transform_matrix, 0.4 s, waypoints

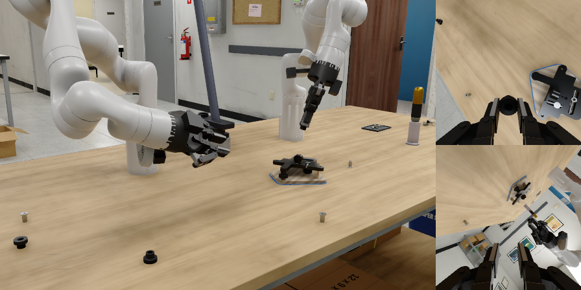R 491 -375 944, 1 94 -35, -71 25 66, 26. L 453 -45 955, 0 -44 -90, -71 63 -31, 25. Camera 1216 -934 1189, -76 59 -26, 61 79 0
right matrix: -0.708 -0.706 0.008 0.491 -0.240 0.251 0.938 -0.375 -0.664 0.662 -0.347 0.944; gripper: 0.026
left matrix: -0.706 -0.708 -0.002 0.453 -0.635 0.634 -0.442 -0.045 0.314 -0.311 -0.897 0.955; gripper: 0.025

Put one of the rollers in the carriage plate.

right matrix: -0.709 -0.705 0.000 0.506 -0.440 0.443 0.781 -0.428 -0.551 0.554 -0.624 0.917
left matrix: -0.706 -0.708 0.002 0.453 -0.701 0.698 -0.145 -0.002 0.101 -0.104 -0.989 0.896; gripper: 0.000
